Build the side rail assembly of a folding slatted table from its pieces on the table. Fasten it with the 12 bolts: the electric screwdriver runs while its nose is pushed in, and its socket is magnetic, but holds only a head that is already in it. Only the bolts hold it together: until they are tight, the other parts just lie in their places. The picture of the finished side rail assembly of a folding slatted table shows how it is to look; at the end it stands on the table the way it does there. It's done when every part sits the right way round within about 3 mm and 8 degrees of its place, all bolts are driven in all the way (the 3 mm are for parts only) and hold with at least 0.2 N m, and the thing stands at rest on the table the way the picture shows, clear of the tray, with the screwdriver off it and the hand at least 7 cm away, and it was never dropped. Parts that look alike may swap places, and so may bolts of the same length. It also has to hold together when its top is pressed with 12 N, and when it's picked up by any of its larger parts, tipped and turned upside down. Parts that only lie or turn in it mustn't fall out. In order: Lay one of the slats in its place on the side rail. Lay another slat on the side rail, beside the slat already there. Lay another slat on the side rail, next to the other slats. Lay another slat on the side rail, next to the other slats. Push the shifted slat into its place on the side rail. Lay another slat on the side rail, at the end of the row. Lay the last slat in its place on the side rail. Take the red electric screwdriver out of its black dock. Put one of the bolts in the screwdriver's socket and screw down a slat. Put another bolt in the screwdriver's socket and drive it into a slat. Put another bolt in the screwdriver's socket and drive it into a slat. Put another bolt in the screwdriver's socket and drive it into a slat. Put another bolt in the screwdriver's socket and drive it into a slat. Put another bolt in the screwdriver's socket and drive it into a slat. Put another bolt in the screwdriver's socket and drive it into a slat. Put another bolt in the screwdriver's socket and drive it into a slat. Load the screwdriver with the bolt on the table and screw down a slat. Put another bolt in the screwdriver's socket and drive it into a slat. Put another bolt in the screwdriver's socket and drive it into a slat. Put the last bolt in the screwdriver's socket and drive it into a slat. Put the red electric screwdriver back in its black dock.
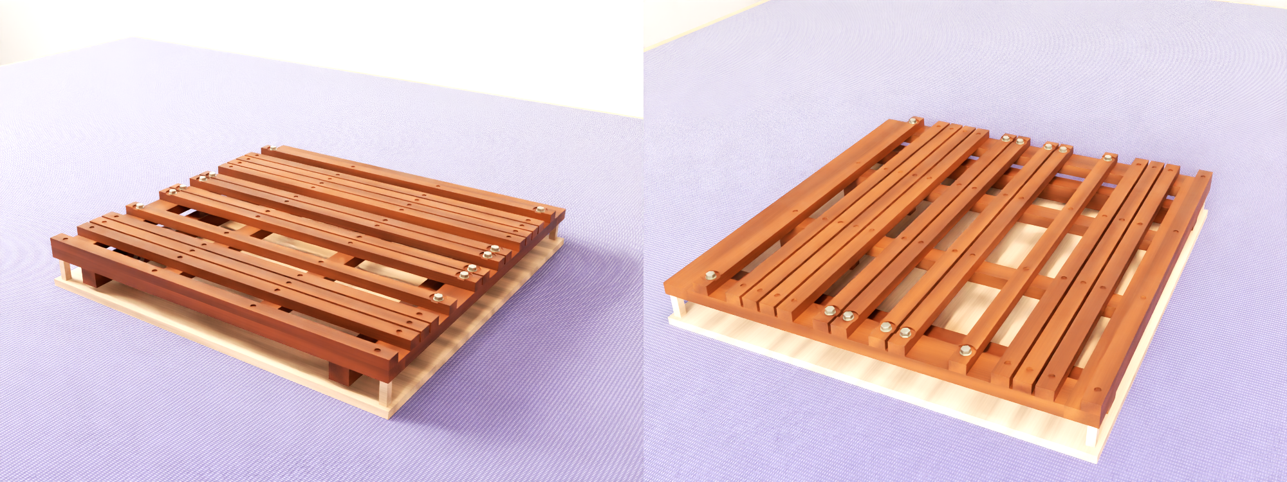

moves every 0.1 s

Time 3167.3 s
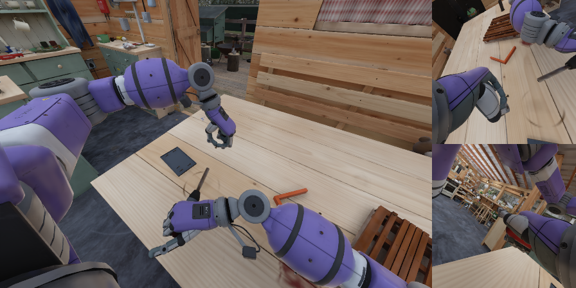C543 R470606282437577493423436496000t566595579i521536573m505536573r489534567e575585242 L499590342475597499408477530000t519459606i519447607m507455563r490456556e421541327 E536544

R509488529507495519500
R508488530507496519500
R507490527506497516500
R505493520504498510500
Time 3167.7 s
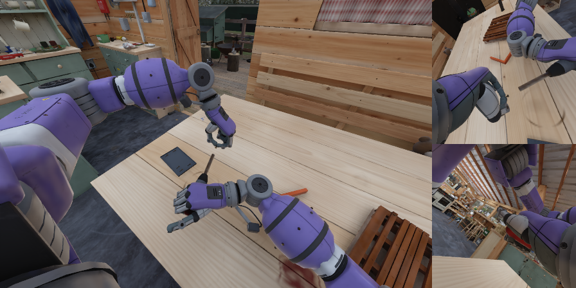C543 R473600293419558495443419485000t566595579i521536573m505536572r489534567e565591242 L499590342475597499408477530000t519459606i519447607m507455563r490456556e421541327 E536544

R504497513
R502499507
hold
hold
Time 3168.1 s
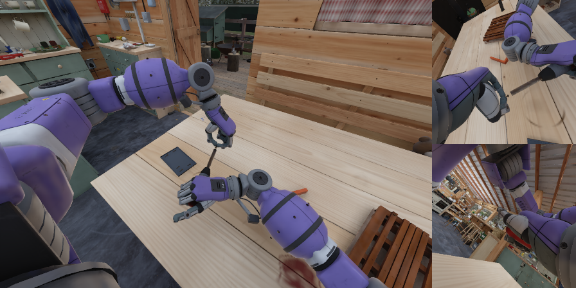C543 R473600297417555495446417484000t566595579i521535573m505536572r489534567e563590244 L499590342475597499408477530000t519459606i519447607m507455563r490456556e421541327 E536544

hold
Lt499496498
hold
hold
hold
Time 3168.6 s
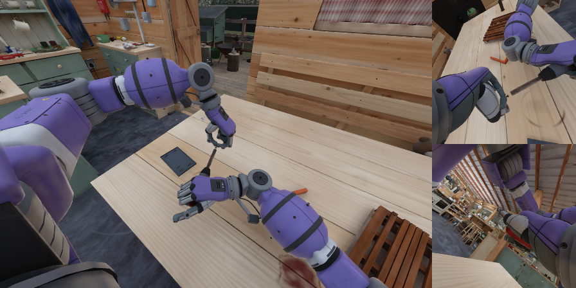C543 R473600297417555495446417484000t566595579i521535573m505536572r489534567e563590244 L499590342475597499408477530000t518459606i519447607m507455563r490456556e421541327 E536544

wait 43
Lt499496498
hold
hold
hold
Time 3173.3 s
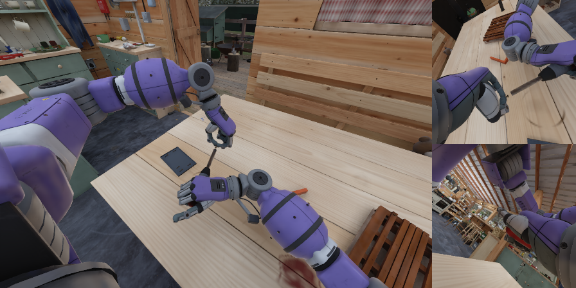C543 R473600297417555495446417484000t566595579i521535573m505536572r489534567e563590244 L499590342475597499408477530000t518459606i519447607m507455563r490456556e421541327 E536544

hold
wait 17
L499500498
L499500496
L499500496
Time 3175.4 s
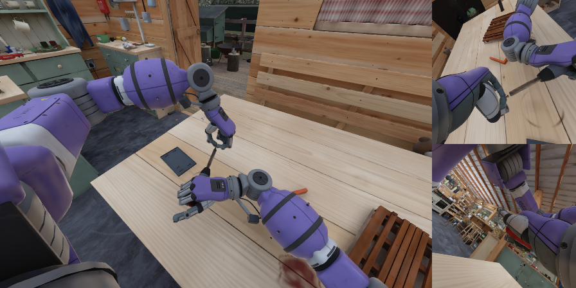C543 R473600297417555495446417484000t566595579i521535573m505536572r489534567e563590244 L499590341475597499408477530000t517459606i519447607m507455563r490456556e421541326 E536544

L500500497
L500500498
hold
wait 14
L500500499
